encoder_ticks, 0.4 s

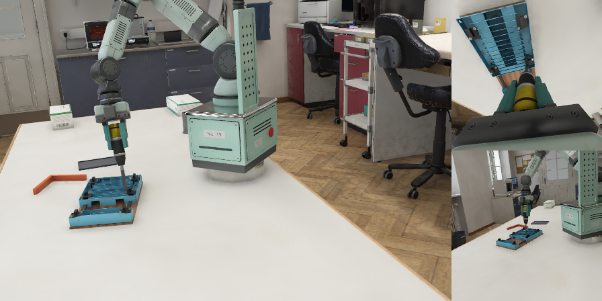R joints -18 41 40 121 -17 26 -57, 214 324 935, -23 19 -95, -84 -54 9, 34. Camera -783 1411 1347, 48 -83 -30, -87 -48 -6
1848,2514,2504,3421,1853,2349,1405,34

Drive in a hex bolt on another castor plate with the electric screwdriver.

1845,2515,2503,3421,1852,2346,1407,0
